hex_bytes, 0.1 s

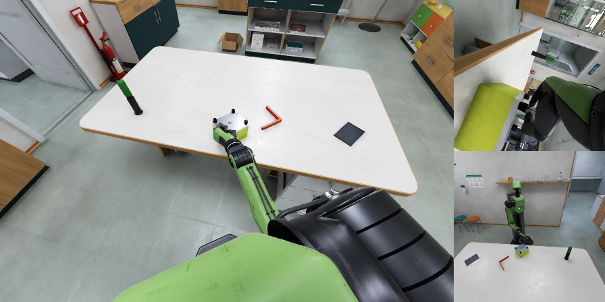R 2 557 498, 28 29 92, -96 0 29, 6, tips 18 31 106, 18 63 108, 6 43 73, -10 40 66. Base. Head -22 56. Camera 1435, 0 83 56, 100 0 0

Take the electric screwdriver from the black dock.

7F08018327FE79C7EFEE8800800800800800800800800800800800800800800800800800
